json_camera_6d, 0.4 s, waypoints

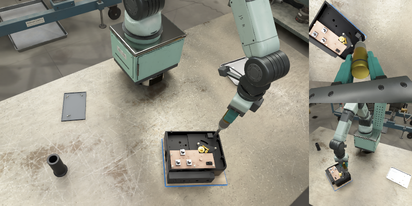R 245 34 728, -7 52 85, 59 -67 46, 33. Camera 829, 8 -60 -80
{"arm": {"position": [0.245, 0.034, 0.728], "rotation": [-0.807, -0.531, 0.258, 0.587, -0.669, 0.457], "gripper": 0.033}}

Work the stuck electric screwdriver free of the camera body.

{"arm": {"position": [0.247, 0.030, 0.730], "rotation": [-0.808, -0.527, 0.264, 0.583, -0.649, 0.489], "gripper": 0.001}}
